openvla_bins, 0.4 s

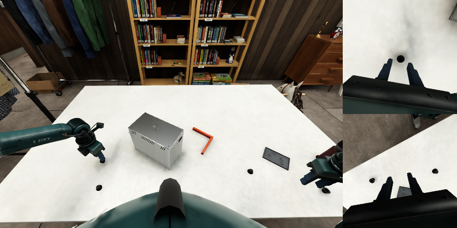R 518 253 487, -1 73 68, -98 -15 15, 40. L -350 204 640, -1 73 69, 87 34 -35, 40. Base. Camera 642, 0 -73 -69

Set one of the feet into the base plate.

161 148 149 128 199 195 92 128 128 128 128 128 128 94 128 128 128
